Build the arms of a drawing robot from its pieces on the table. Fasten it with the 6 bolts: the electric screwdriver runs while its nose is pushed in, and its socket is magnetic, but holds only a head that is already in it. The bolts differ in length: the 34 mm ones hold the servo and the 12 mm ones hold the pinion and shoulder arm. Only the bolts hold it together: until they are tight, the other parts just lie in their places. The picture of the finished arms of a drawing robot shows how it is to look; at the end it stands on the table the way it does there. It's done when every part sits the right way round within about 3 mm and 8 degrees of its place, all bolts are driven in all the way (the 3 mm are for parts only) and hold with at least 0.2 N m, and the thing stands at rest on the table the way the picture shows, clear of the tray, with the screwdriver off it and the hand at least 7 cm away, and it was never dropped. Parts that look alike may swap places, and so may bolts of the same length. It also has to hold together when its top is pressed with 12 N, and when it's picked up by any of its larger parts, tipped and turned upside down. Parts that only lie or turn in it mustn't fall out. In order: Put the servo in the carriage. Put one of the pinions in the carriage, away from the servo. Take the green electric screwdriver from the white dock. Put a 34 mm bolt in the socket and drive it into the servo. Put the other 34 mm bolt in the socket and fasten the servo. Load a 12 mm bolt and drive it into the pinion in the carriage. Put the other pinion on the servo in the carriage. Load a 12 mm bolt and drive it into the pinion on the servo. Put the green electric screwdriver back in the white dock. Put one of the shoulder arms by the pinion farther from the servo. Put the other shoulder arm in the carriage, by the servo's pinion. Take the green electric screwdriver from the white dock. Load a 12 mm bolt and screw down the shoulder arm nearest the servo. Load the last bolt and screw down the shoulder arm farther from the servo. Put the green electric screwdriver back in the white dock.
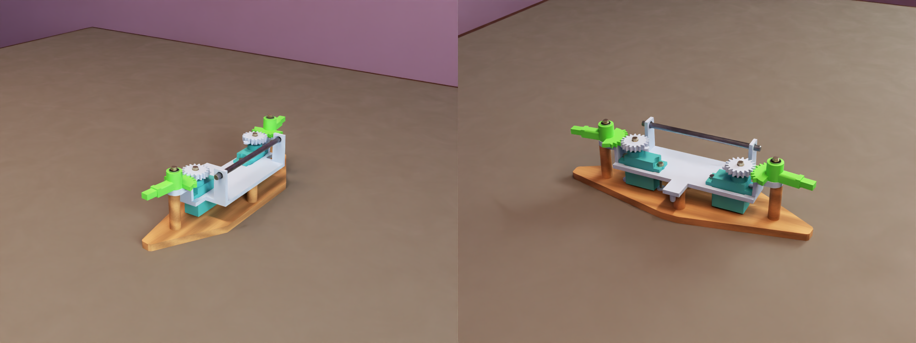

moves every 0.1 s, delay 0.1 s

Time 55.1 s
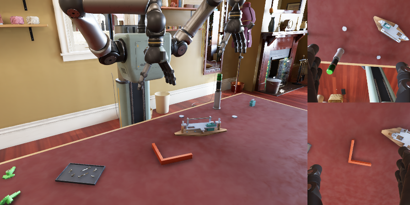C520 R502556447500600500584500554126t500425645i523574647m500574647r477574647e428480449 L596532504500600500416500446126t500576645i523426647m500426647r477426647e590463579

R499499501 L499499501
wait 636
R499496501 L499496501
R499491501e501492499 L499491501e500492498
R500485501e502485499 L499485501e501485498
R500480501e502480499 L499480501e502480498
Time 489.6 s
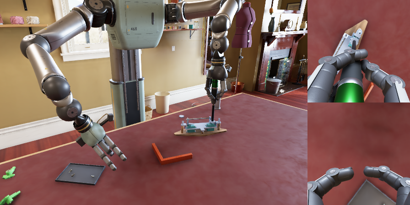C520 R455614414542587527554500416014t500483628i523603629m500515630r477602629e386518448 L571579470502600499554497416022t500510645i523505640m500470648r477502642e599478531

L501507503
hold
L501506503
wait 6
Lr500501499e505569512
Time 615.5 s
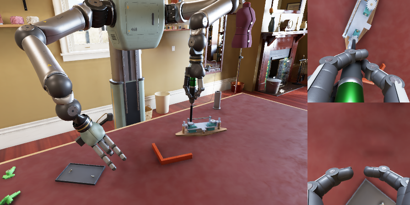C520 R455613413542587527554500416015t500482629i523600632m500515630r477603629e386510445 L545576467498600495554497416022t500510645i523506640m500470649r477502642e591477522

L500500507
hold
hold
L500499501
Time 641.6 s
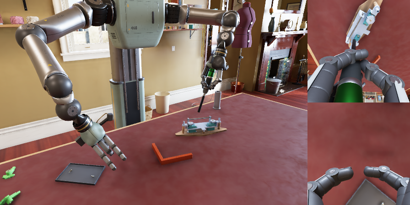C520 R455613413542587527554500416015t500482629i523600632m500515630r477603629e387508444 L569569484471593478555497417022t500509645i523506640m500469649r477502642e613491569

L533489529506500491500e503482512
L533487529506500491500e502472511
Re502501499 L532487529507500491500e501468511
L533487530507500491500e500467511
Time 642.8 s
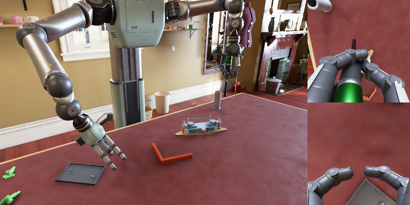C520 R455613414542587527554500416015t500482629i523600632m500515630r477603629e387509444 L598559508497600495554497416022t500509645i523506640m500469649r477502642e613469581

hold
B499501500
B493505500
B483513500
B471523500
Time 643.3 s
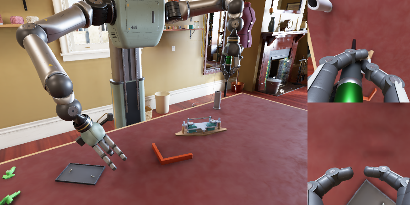C520 R456614416542586528554501416015t500482629i523600632m500515630r477603629e387508449 L598560511497600496554498416022t500509645i523506640m500469649r477502642e614469585

Lt500476486m500540484 B461530500
B455534500
B455535500
B459532500
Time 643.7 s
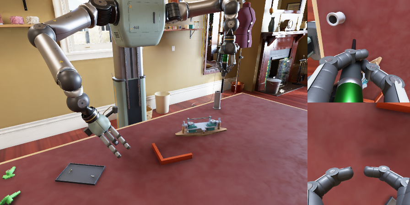C520 R457612438542587527554500416015t500482629i523600632m500515630r477603629e389508472 L600559533497600495554497416022t500509645i523506640m500469649r477502642e616469609

B466526500
B476519500
B488509500
hold
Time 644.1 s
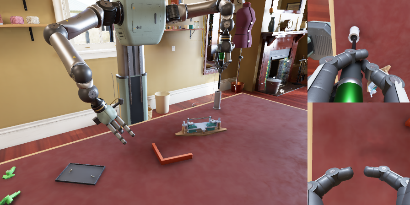C520 R459612455542587527554500416015t500482629i523600632m500515630r477603629e391509485 L602559549497600495554497416022t500509645i523506640m500469649r477502642e617469621

L498499497
hold
hold
hold
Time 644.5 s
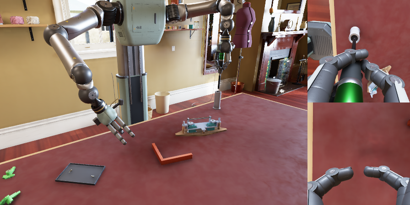C520 R459613453542587528554500416015t500482629i523600632m500515630r477603629e390509485 L602560548497600496554498416022t500509645i523506640m500469649r477502642e617469621

hold
hold
hold
hold
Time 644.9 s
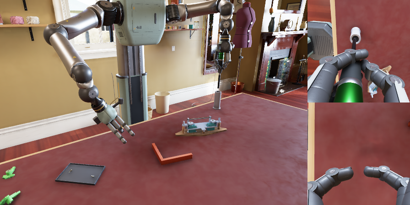C520 R459613454542587527554500416015t500482629i523600632m500515630r477603629e390509485 L602559549497600495554497416022t500509645i523506640m500469649r477502642e617469622

hold
hold
hold
hold
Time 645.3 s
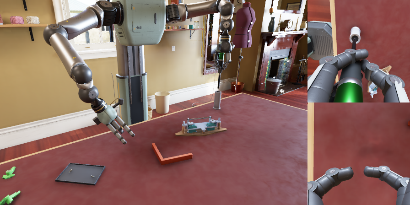C520 R459613454542587527554500416015t500482629i523600632m500515630r477603629e390509485 L602560549497600495554497416022t500509645i523506640m500469649r477502642e617469622

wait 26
Lt500476487
Lr500500501
hold
L500501501r500500499
L500503501r500501499
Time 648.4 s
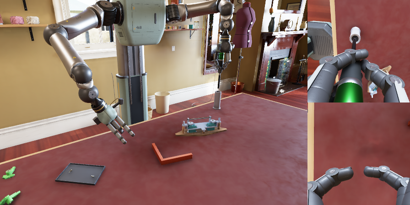C520 R459613454542587527554500416015t500482629i523600632m500515630r477603629e390509485 L602560549497600495554497416022t500509645i523506640m500469649r477501643e617469622

L499509500
L499514500
L499521501
L499526501
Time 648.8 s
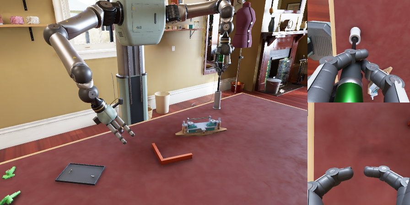C520 R459613454542587527554500416015t500482629i523600632m500515630r477603629e390509485 L602565548497600495554498416022t500509645i523506640m500469649r477502643e617471620

L500529501
L500529500
L500530500
L499528500e500510489
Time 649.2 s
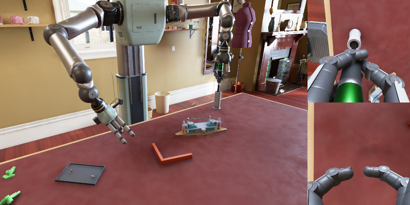C520 R459613454542587527554500416015t500482629i523600632m500515630r477603629e390509485 L602580548497600495554498416022t500509645i523506640m500469649r477502643e617477617

L499523500
L500517501
L500512502
L500508502
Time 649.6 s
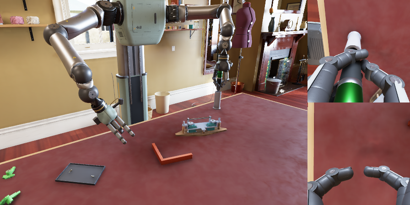C520 R459613454542587527554500416015t500482629i523600632m500515630r477603629e390509485 L602588548497600495554498416022t500509645i523506640m500469649r477502643e617480614

L499505502
L499502502
L500500501
hold
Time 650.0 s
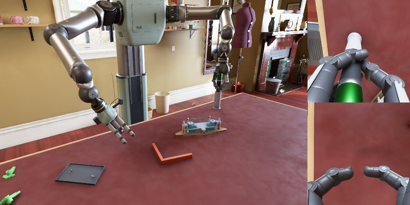C520 R459613454542587527554500416015t500482629i523600632m500515630r477603629e390509485 L602591548497600495554497416022t500509645i523506640m500469649r477502643e617481614

L500499501
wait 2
L499499501t500485493m500524494
Lt500497499m500505499
Lt500501500i500499500m500499500r500499500
hold
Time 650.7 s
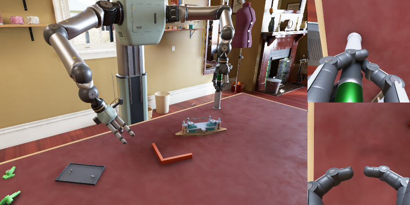C520 R459613454542587527554500416015t500482629i523600632m500515630r477603629e390509485 L602591548497600495554497416026t500512646i523505640m500467649r477501643e617481614

Lt500500499i500498500r500498500
Lt500500499i500498500m500499500r500498500
Lt500503499i500495500m500496499r500495500
Lt500510499i500485504m500496498r500486502
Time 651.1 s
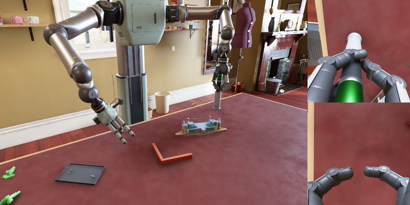C520 R459613454542587527554500416015t500482629i523600632m500515630r477603629e390509485 L602591548497600495554497416030t500514645i523502640m500465649r477498642e617481614

Lt500510499i500482505m500499498r500484503
Lt500506500i500484505m500503498r500487503
Lt500503500i500489503m500503499r500491502
Lt500505500i500490502m500499499r500491501
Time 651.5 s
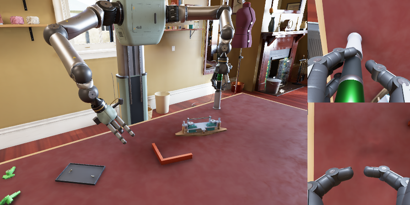C520 R459613454542587527554500416015t500482629i523600632m500515630r477603629e390509485 L602591548497600495554497416036t500521645i523483646m500467647r477482646e617481614

Lt500507500i500490501m500495500r500491501
Lm500496500
Lm500499500
Li500498500m500501500
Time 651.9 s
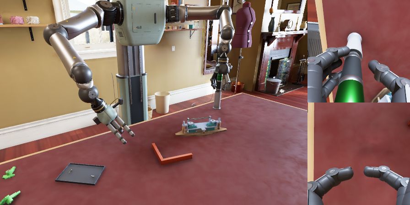C520 R459613454542587527554500416015t500482629i523600632m500515630r477603629e390509485 L602591548497600495554497416046t500527645i523475646m500463647r477475646e617481614

Lt500505500i500495500m500498500r500495500
Lt500505500i500494500m500497500r500494500
Lm500498500
Lm500501500
L500498501t500503500i500498500m500501500r500498500
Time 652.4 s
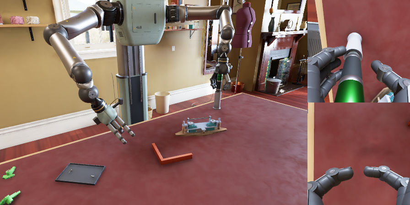C520 R459613454542587527554500416015t500482629i523600632m500515630r477603629e390509485 L602591548497600495554497416052t500532645i523469647m500461647r477469647e617481614

L500496501t500502500
L500491501t500504500i500496500m500498500r500496500
L500483501t500504500
L500473501i500497500r500497500
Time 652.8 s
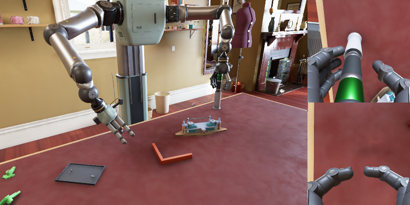C520 R459613454542587527554500416015t500482629i523600632m500515630r477603629e390509485 L602588548497600495554497416055t500534645i523467647m500461647r477467647e617480615

L500463500t500505500i500495500m500496500r500495500
L500455500i500497500m500498500r500497500e499480506
L500453500t500506500i500494500m500495500r500494500
L500458501t500503500i500497500m500498500r500497500
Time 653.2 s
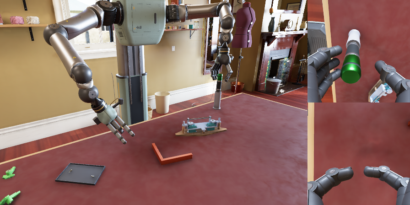C520 R459613454542587527554500416015t500482629i523600632m500515630r477603629e390508485 L602572548497600495554497416062t500539645i523463646m500459647r477463647e617472619

L500468502t500505500i500495500m500495500r500495500
L499481502m500498500
L499491502m500499500
Lm500501500
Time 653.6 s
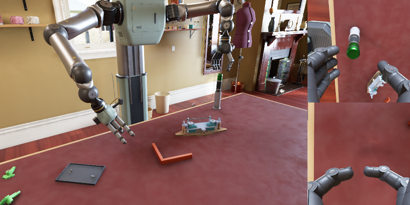C520 R459613454542587527554500416015t500482629i523600632m500515630r477603629e390508485 L602560548497600495554497416070t500543645i523458647m500455647r477458647e617469621

Lm500502500
hold
hold
hold
hold
hold
hold
hold
L500499501
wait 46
B501498500
B507492500
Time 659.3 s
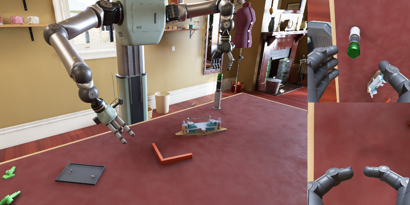C520 R459613454542587527554500416015t500482629i523600632m500515630r477603629e390508485 L602560548497600495554497416070t500544645i523457646m500456647r477457647e617469621

B516481500
B525470500
B533462500
B537457500
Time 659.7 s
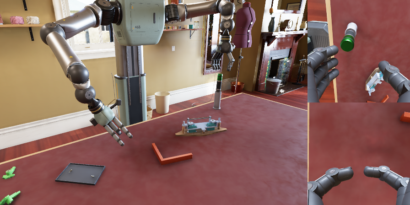C520 R456612443542587527554500416015t500482629i523600632m500515630r477603629e386509470 L599560537497600495554497416070t500544645i523457646m500456647r477457647e612469606

B540454500
B538455500
B535460500
B529467500
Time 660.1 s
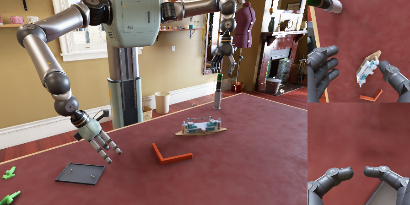C520 R447613415542586528554500416015t500482629i523600632m500515630r477603629e379508446 L590560509497600496554498416070t500544645i523457646m500456647r477457647e605469582

B521475500
B512485500
hold
hold
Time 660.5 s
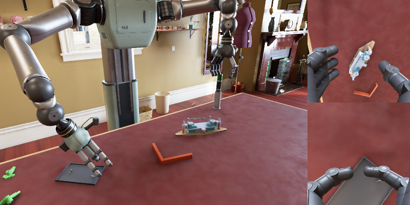C520 R444613406542586528554500416015t500482629i523600632m500515630r477603629e375508437 L587560499497600496554498416070t500544645i523457646m500456647r477457647e602469574

hold
hold
hold
hold
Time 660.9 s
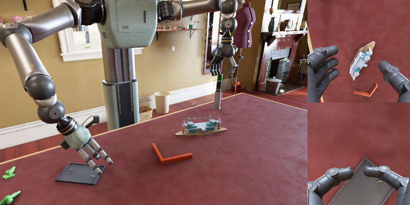C520 R445613407542587527554500416015t500482629i523600632m500515630r477603629e376509437 L588560501497600495554497416070t500544645i523457646m500456647r477457647e603469574

hold
hold
hold
hold
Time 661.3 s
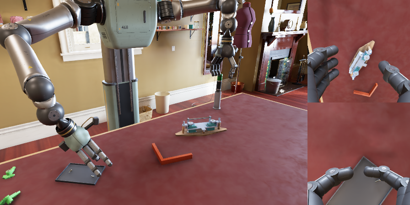C520 R444613406542587527554500416015t500482629i523600632m500515630r477603629e376508437 L588560500497600495554498416070t500544645i523457646m500456647r477457647e603469573

hold
hold
hold
hold
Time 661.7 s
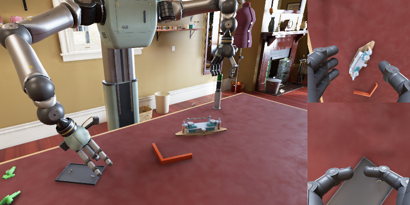C520 R445613406542587527554500416015t500482629i523600632m500515630r477603629e376508437 L588560500497600495554498416070t500544645i523457646m500456647r477457647e602469573

hold
R498499500498497499500
R495499498496492499500
R491498496492485498500
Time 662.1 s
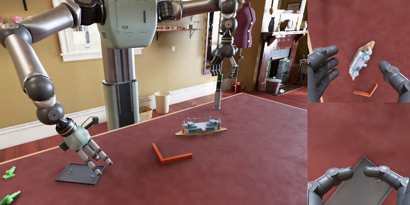C520 R444613406541587527559497419015t500482629i523600632m500515630r477603629e376508437 L588560501497600495554497416070t500544645i523457646m500456647r477457647e602469573

R488498495489479496500t500499500m500501501
R485498493487474495500
R483497491485471495500m500501500
R482497490485470496500m500501500
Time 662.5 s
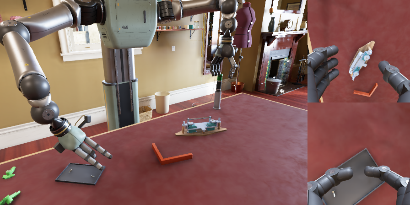C520 R438612403537589525583480448017t500482629i523600632m500516631r477603629e375505437 L588560500497600495554497416070t500544645i523457646m500456647r477457647e602469573

R481497490485469496500t500499500m500501500
R482497490486469496500m500501500
R482497490486469496500t500499500m500501500
R482497490487469497500
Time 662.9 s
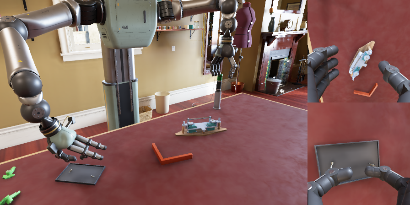C520 R429611398532592521595468496018t500481629i523600632m500517631r477603629e374502436 L588560500497600495554497416070t500544645i523457646m500456647r477457647e603469573

R481498491487469497500t500499500m500501500
R482497490487468497500e502491497
R483497491488468498500t500499500m500501500
R484497491489467498500t500499500
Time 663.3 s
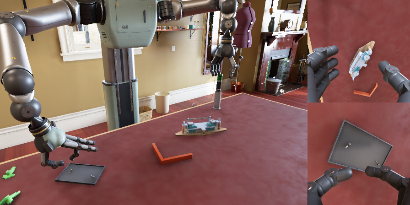C520 R420611393526595518580469552020t500481629i523600632m500518631r477603629e374498435 L588560500497600495554497416070t500544645i523457646m500456647r477457647e603469573

R484498491489468498500t500499500m500501500
R484497490489468499500t500499500
R483497490490467499500t500498500
R482497490490467499500m500501499
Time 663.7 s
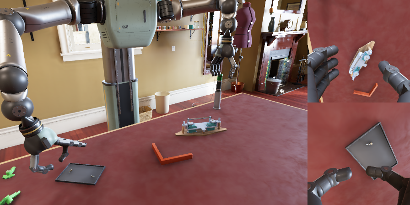C520 R414610389521597515549477584021t500480629i523600632m500519631r477603629e374496435 L588560500497600495554498416070t500544645i523457646m500456647r477457647e603469573

R482497491491468500500
R482498491491467500500m500501500
R484498490492466500500t500499500m500502500
R483498491492467500500
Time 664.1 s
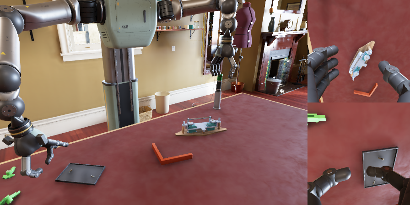C520 R406610384515598511502489599024t500478629i523600632m500520630r477603629e375494434 L588560500497600495554497416070t500544645i523457646m500456647r477457647e603469573

R483498490493467501500m500501500e505493496
R482498491493467502500
R484496490494467501500
R482496492494466501500
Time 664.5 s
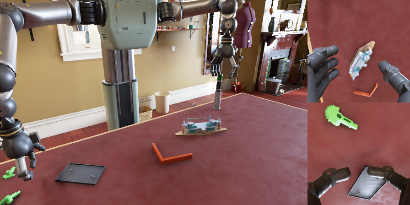C520 R397609379509599507448499586025t500478629i523600632m500521630r477603629e376492433 L588560500497600495554497416070t500544645i523457646m500456647r477457647e602470574

R483497492495466502500
R482497492495466503500e504501498
R483497490495467503500
R483501492496470503500
